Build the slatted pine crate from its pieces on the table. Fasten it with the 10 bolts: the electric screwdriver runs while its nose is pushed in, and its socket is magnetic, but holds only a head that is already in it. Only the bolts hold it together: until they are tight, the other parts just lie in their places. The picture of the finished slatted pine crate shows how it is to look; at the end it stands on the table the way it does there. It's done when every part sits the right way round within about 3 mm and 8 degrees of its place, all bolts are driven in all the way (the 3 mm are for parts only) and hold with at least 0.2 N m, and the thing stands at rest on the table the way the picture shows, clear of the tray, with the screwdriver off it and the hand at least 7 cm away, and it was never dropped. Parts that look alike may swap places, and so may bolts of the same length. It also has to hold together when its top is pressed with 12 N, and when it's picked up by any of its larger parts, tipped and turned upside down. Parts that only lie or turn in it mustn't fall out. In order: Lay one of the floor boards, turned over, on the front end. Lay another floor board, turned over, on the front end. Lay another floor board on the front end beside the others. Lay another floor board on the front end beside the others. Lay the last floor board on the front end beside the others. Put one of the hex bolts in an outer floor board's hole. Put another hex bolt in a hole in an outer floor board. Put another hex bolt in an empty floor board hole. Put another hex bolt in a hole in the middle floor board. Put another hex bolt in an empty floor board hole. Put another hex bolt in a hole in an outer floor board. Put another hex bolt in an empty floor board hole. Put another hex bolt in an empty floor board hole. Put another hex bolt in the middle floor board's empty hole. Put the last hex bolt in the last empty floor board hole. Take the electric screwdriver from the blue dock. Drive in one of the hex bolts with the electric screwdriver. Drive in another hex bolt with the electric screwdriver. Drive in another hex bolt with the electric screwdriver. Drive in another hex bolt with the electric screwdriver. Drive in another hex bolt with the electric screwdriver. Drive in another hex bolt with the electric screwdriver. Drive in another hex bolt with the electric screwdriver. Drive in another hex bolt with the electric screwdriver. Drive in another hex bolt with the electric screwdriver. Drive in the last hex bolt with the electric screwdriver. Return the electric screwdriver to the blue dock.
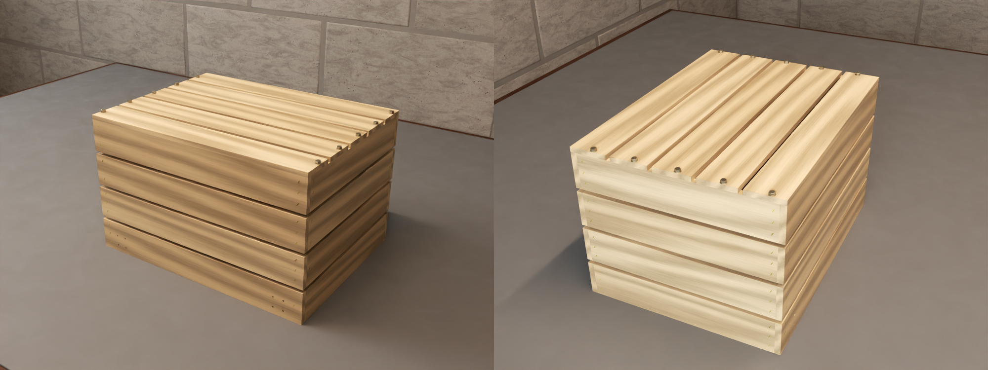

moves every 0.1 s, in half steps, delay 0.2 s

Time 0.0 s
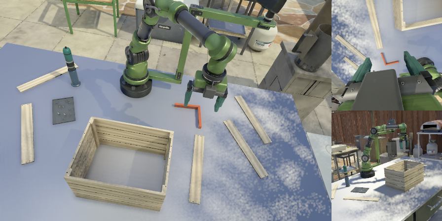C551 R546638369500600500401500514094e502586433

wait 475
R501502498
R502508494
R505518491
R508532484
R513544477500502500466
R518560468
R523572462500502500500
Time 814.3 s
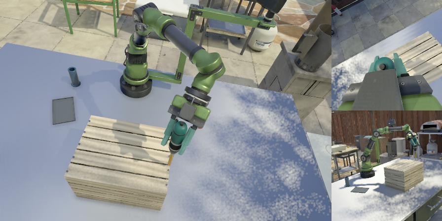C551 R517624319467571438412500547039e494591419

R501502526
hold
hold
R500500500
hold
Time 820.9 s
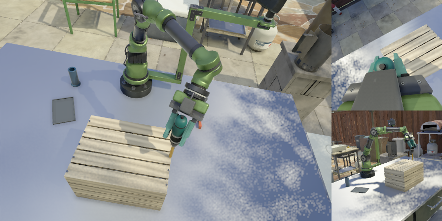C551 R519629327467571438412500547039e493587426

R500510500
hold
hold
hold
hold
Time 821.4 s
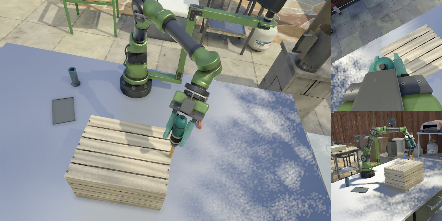C551 R519629327466571438412500547039e493587426

hold
hold
R500510500
hold
hold
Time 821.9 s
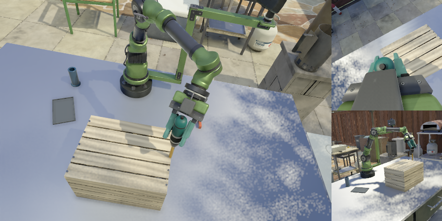C551 R519629327467571438412500547039e493587426

R501510498
hold
hold
R500510500
hold
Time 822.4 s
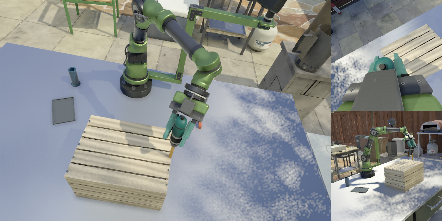C551 R519630327466571438412500547039e493587426

hold
hold
hold
hold
R500510500
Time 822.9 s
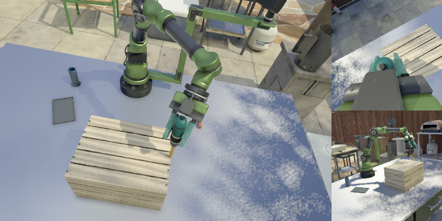C551 R519630327467571438412500547039e493587426

hold
hold
hold
hold
hold
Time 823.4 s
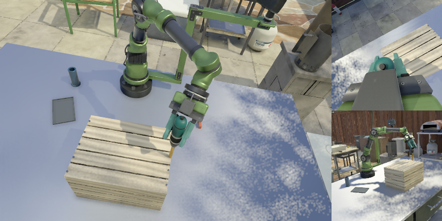C551 R519630327467571438412500547039e493587426

hold
hold
hold
hold
hold
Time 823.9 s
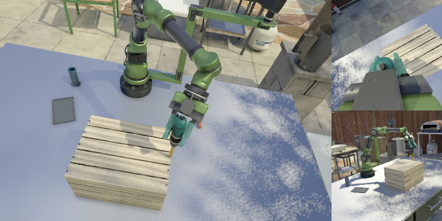C551 R519630327467571438412500547039e493587427

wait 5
R500508500
R500502500
R500492500
R500484500
R500476500
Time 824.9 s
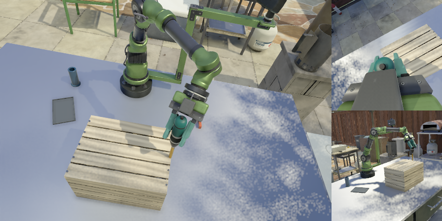C551 R519629327467571438412500547039e493587427

R500472500
R501478503
R503486514
R505492527
R509496544
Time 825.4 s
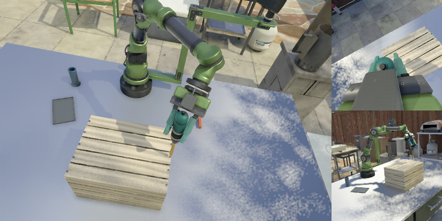C551 R519624328466571438412500547039e493587427

R509498550
R507502543
R503504527
R502502511
hold
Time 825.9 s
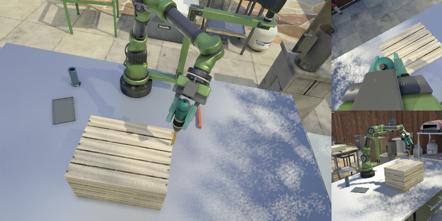C551 R521624338467571438412500547039e492583435

hold
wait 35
R501502503
R501506503
R501508503
R500510500
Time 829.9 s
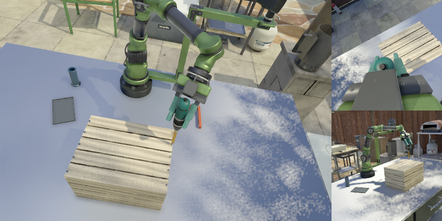C551 R521625339467571438412500547039e492583436

R500510500
R500508500
R500506500
R500506500
R500510500
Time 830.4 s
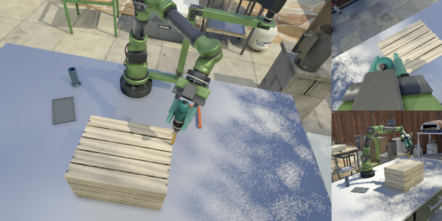C551 R521628339467571438412500547039e492583436

R500510500
R500510500
R500510500
R500510500
hold
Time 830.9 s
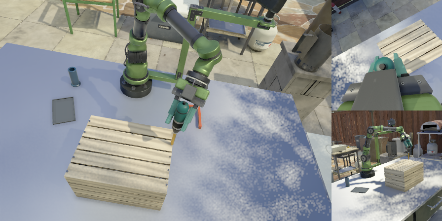C551 R521629339466571438412499547039e492583436

hold
hold
R500510500
hold
hold
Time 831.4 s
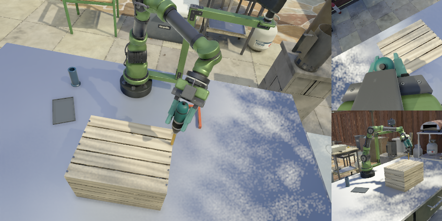C551 R521629339466571438412500547039e492583436

hold
hold
R500510500
hold
hold
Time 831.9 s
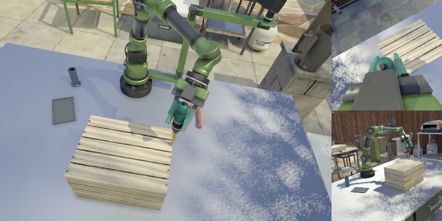C551 R521629339466571438412500547039e492583436

hold
hold
R501510498
hold
hold
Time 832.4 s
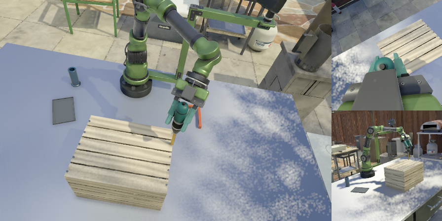C551 R521629339466571438412500547039e492583436

hold
hold
hold
hold
R500510500
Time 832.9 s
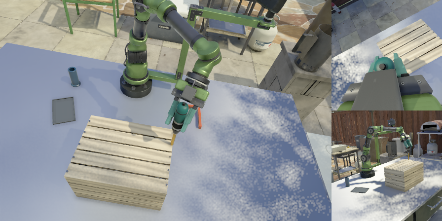C551 R521629339466571438412499547039e492583436

hold
hold
hold
hold
hold
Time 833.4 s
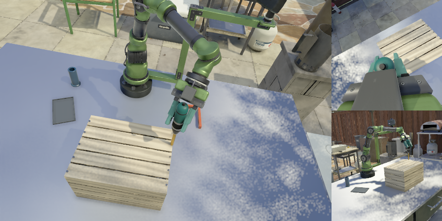C551 R521630339466571438412500547039e492583436

R500510500
hold
hold
hold
hold
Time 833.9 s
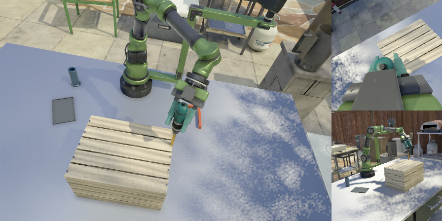C551 R521630339466571438412500547039e492583436

hold
R500510500
hold
hold
hold
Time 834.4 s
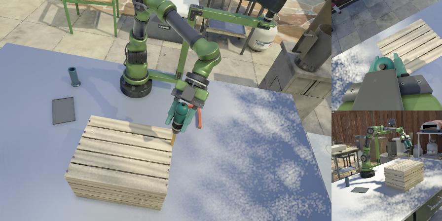C551 R521630339466571438412500547039e492583436

hold
R500510500
hold
hold
hold
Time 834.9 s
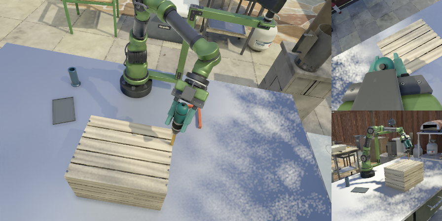C551 R521630339466571438412500547039e492583436

hold
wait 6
R500508500
R500502500
R500496500
R500488500
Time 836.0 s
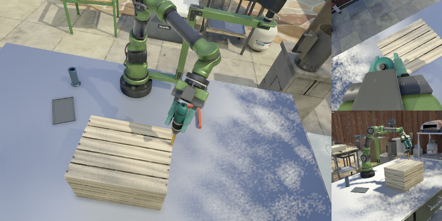C551 R521630339466571438412500547039e492583436

R500480500
R502470501
R501474503
R502484511
R502490522
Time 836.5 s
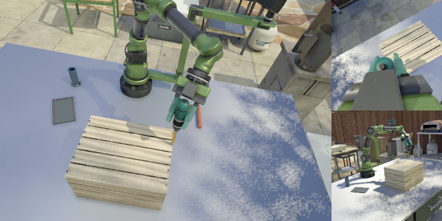C551 R521626339467571438412500547039e492583436

R507494539
R507498550
R505500544
R503504531
R503504516
